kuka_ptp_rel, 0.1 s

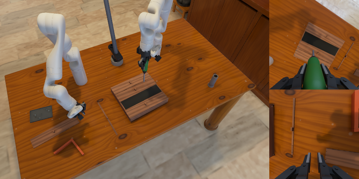R joints -14 27 14 113 -22 50 53, 408 -421 878, -3 22 -98, 19 -96 -22, 17. L joints 24 18 -24 86 7 76 -79, 378 40 1074, 1 -3 -100, 50 -86 3, 38. Camera 1078 -391 1966, -51 27 -82, 45 89 1

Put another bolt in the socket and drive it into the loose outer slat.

R: PTP_REL {A1 -1.10, A2 0.53, A3 2.46, A4 -0.53, A5 -0.19, A6 0.82, A7 0.47}
R: GRIP(20.1)
L: GRIP(0.0)
